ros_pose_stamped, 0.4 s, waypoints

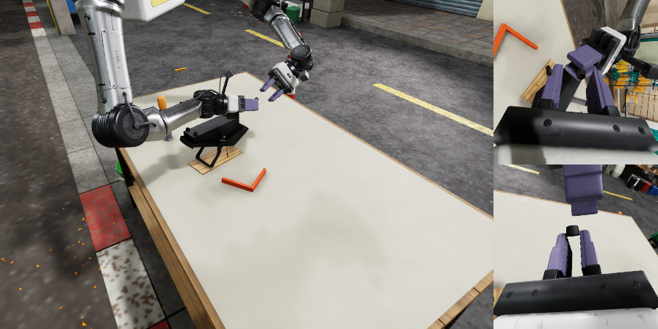R 360 -14 299, 85 50 -17, 51 -71 49, 15. L 407 18 333, -56 -66 -50, -66 -1 75, 34. Base. Camera 541 -976 788, -16 78 -61, 98 21 0
right_pose: {position: {x: 0.3601, y: -0.0141, z: 0.2995}, orientation: {x: -0.663, y: -0.382, z: -0.644, w: 0.004}}
right_gripper: {position: 0.0151}
left_pose: {position: {x: 0.4071, y: 0.0176, z: 0.3329}, orientation: {x: 0.709, y: -0.497, z: -0.044, w: 0.498}}
left_gripper: {position: 0.0344}
base: {forward: 0.0000, left: 0.0000, turn_left: 0.000}

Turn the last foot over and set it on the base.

right_pose: {position: {x: 0.3737, y: -0.0116, z: 0.2986}, orientation: {x: -0.680, y: -0.355, z: -0.641, w: 0.016}}
right_gripper: {position: 0.0002}
left_pose: {position: {x: 0.4071, y: 0.0178, z: 0.3331}, orientation: {x: 0.709, y: -0.497, z: -0.043, w: 0.498}}
